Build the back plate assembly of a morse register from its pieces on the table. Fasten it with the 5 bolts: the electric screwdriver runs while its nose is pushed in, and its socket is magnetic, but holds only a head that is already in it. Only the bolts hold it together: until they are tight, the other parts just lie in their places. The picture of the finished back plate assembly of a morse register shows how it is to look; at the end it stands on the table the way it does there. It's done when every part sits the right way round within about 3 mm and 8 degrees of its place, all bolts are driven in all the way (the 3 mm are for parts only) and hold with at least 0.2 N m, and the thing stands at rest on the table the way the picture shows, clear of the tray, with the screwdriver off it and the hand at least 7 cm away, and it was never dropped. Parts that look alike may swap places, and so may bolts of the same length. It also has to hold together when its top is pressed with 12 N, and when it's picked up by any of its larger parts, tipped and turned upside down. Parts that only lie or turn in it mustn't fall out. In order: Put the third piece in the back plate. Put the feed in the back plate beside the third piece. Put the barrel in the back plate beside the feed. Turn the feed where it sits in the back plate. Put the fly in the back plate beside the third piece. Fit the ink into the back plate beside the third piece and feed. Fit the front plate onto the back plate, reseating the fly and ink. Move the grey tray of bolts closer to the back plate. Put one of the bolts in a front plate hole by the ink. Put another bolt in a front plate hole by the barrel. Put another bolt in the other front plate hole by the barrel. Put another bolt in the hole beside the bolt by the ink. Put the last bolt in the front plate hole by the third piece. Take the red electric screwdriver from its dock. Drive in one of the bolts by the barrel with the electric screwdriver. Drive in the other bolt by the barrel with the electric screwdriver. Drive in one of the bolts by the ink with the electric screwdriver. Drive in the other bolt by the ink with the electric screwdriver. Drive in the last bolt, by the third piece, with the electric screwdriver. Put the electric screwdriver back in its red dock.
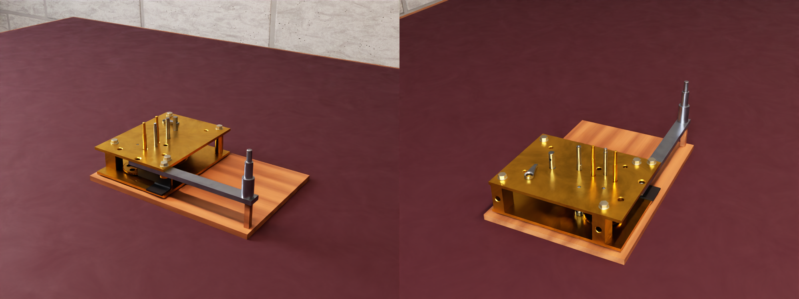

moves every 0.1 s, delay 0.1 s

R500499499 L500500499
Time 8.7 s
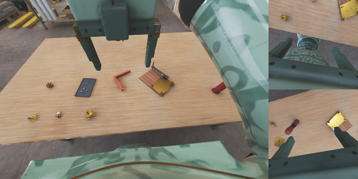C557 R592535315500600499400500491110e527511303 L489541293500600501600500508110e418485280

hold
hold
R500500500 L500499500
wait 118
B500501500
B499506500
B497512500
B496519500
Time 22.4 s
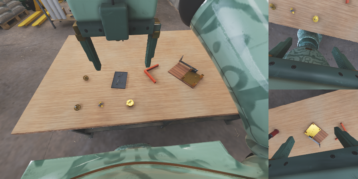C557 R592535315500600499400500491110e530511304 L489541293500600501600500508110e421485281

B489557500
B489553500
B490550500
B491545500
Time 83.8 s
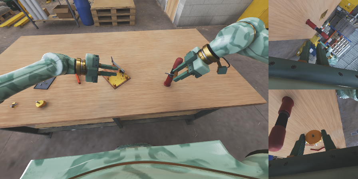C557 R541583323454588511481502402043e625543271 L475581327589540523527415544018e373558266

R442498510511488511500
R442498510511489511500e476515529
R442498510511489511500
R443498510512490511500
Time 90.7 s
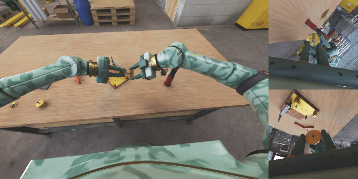C557 R491589331425564517508534406043e599563295 L485585329589540522527415545018e378560272

hold
hold
L500500500500500500482
hold
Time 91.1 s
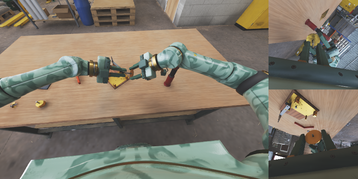C557 R491589331425564517508534406043e599563295 L485585329589540522527415545018e379560273

hold
hold
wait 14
R500499499501500500518
hold
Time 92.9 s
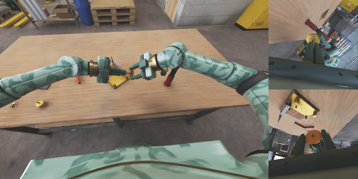C557 R491589331425564517508534406043e599563295 L485585329589540522527415545003e379560273

hold
hold
R502498499 L499498499
R505496499 L496497498
R509491498 L492496498502501501500
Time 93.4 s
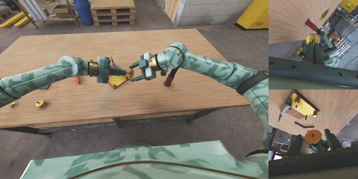C557 R491589331425564518508535407061e600563295 L485585329589540522527415545003e379560272

R515486496 L488497499506503504500
R523483496498501498500e518483493 L487499502510507509500
R530482497496502495500 L489502505515510514500
R538483499494504491500 L491505509520513518500
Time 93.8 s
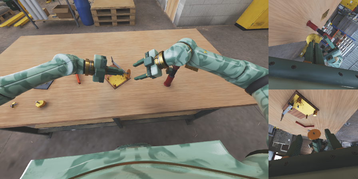C557 R498584330426565518507534406061e605559292 L481584329587544521534414537003e377558271

R546485501491506487500 L493508512522517521500
R552486504489508483500 L493509513523520522500
R555487506488510481500 L494509513522521522500
R557487507488511480500 L493509513521522521500
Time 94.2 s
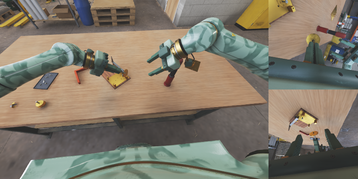C557 R516577331440579515504522402061e612548288 L477587334577561518563422498003e380555276

R559487507488512479500 L493509513519523521500
R558487507489513478500 L494509513518525521500
R558486507490513478500 L494508513517526520500
R555486506492513479500 L494508512515528520500
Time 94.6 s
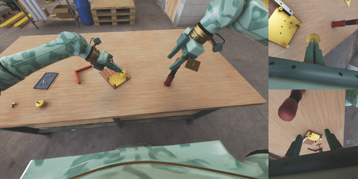C557 R541572334468594509491506401061e616537286 L474591339561578514574451454003e387551284

R551487505493512480500 L493508512513529520500
R541489504495510484500 L493507513511529519500
R529492503497507488500 L493507514510530519500
R516496502498504492500 L493507513508532518500e525490515
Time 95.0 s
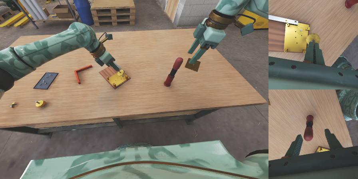C557 R562567336494600502475500403061e616528285 L471595345542591509555482418003e396548291

R507498500 L492507512507532518500
L492507512505532517500
L493508512503532516500
L494509511501528514500
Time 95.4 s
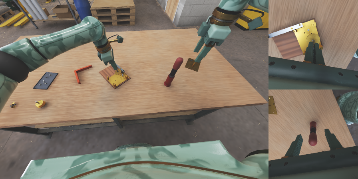C557 R566566336501600500472500404061e616526285 L468598350520598503513501401003e407545297

L495510508500522511500
L497510505500515507500
L499508502500508504500
L499505500501503502500
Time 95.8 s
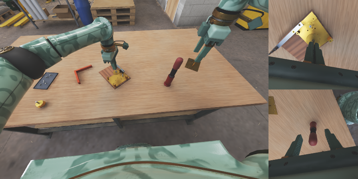C557 R566566336501600500472500404061e615526285 L466603354504600499479500402003e417546300

hold
hold
L500500500
hold
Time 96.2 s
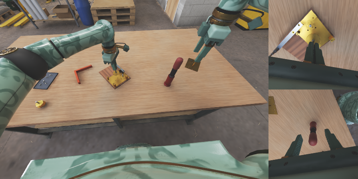C557 R566566336501600500472500404061e616526285 L466604355502600500476501403003e417546300

hold
L500499499
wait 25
L500501499
L500504500
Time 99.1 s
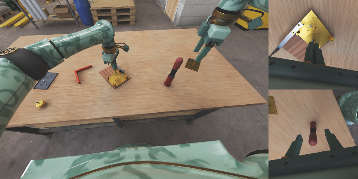C557 R566566336501600500472500404061e615526285 L466604355502600500476501403003e417546300

L499509500500500501500
L499513500
L500514499
L500514499501500500500
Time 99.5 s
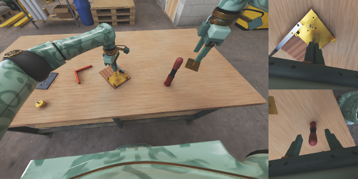C557 R566566336501600500472500404061e615526285 L465608355501600500476500403003e418548300

L500511499
L500507500
L500504500
L500501499
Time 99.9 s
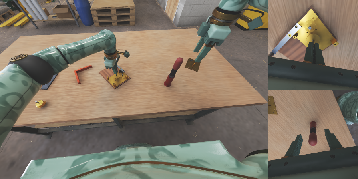C557 R566566336501600500472500404061e616526285 L466613355501600501476501403003e418551299

hold
hold
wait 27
L500500500
L500502500
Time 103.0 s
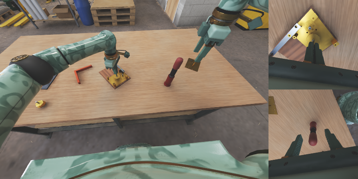C557 R566566336501600500472500404061e615526285 L466613355501600501476501403003e418552299

L500504499
L500503499
L500501500
L500501500
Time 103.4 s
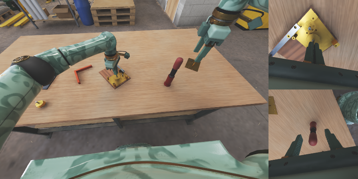C557 R566566336501600500472500404061e615526285 L466615355501600501476501403003e419552299

hold
hold
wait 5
L500501500
hold
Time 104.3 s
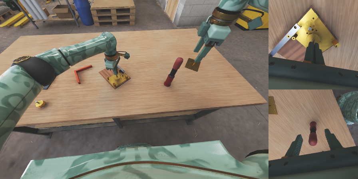C557 R566566336501600500472500404061e615526285 L466615355501600501476501403003e419553299

L499502500
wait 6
L500501499501500501500
L500498499
L500498500
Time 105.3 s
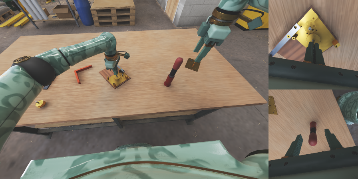C557 R566566336501600500472500404061e615526285 L466615355501600501476501403003e419553299

L502498501
hold
hold
L501500499
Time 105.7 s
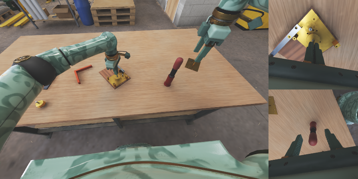C557 R566566336501600500472500404061e615526285 L466615355501600501476501403003e419552299

L500501499
L500502499
L500502499
hold
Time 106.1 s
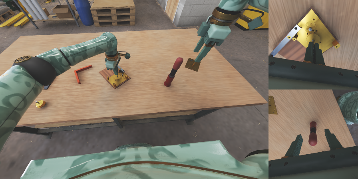C557 R566566336501600500472500404061e615526285 L466615355501600501476501403003e419553299

L500501500
hold
hold
hold
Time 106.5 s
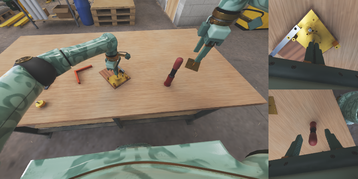C557 R566566336501600500472500404061e615526285 L466616355501600501476501403003e420553299

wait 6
L500499500500500500514
L500499500500500500511
hold
hold
hold
L500497499
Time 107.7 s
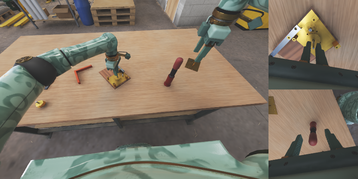C557 R566566336501600500472500404061e615526285 L466616355501600501476501403014e420553299

L500493499
L500488499
L500483499
L500477499
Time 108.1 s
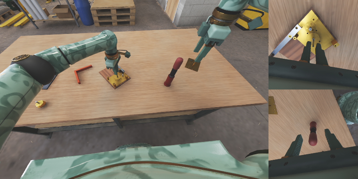C557 R566566336501600500472500404061e615526285 L466612355501600501476501403014e419552299

L500473499
L500471500
L500475500500500500540
L500482500500500500540
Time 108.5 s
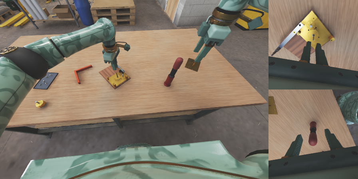C557 R566566336501600500472500404061e615526285 L466601355501600501476502403014e418546300

L500488500500500500540
L500494499500500500540
L500498499500500500540
L500499500500500500526
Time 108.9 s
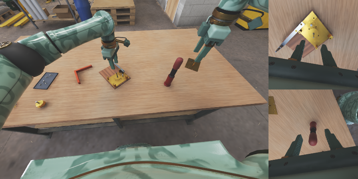C557 R566566336501600500472500404061e615526285 L466597355501600502476502403054e418543300

L500500500
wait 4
L500499499
hold
hold
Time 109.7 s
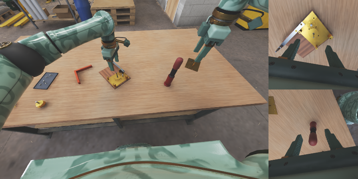C557 R566566336501600500472500404061e615526285 L467597355501600501476502403070e418543300

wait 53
B500502500
B500508500
B500516500
B501525500
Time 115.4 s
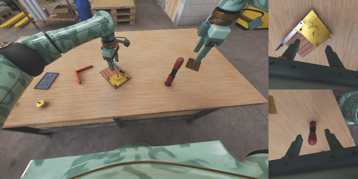C557 R566566336501600500472500404061e616526285 L466597355501600501476501403070e418543300

B501533500
B501542500
B501548500
B501555499
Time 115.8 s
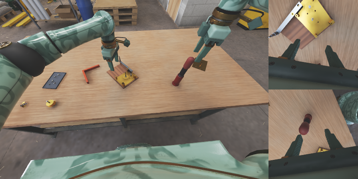C557 R566566336501600500472500404061e618526285 L466597355501600501476502403070e420543300

B501561500
B501565500
B501568500
B501571500
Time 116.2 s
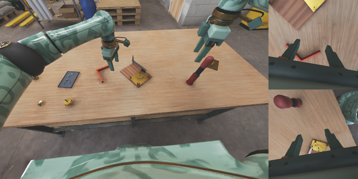C557 R566566336501600500472500404061e619526285 L467597355501600501476502403070e421543301

B501572500
B501572500
B501570500
B501567499
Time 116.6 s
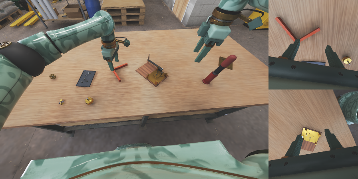C557 R566566336501600500472500404061e620526285 L467597355501600501476502403070e422543301

B501565499
B501561500
B501555500
B501547500
